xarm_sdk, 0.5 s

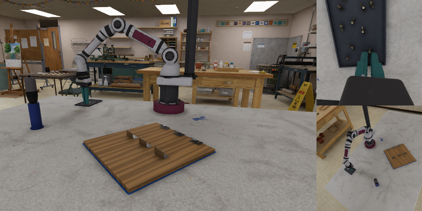R 32 -483 23, -5 1 -100, 20 98 0, 6. Camera 1015 151 295, -95 -20 -26, -21 98 2
arm.set_servo_cartesian([32.0, -483.5, 22.7, -179.9, -3.0, 168.3])
arm.set_gripper_position(59)

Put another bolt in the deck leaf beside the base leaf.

arm.set_servo_cartesian([65.7, -464.5, 45.4, -179.6, 0.3, 171.6])
arm.set_gripper_position(71)
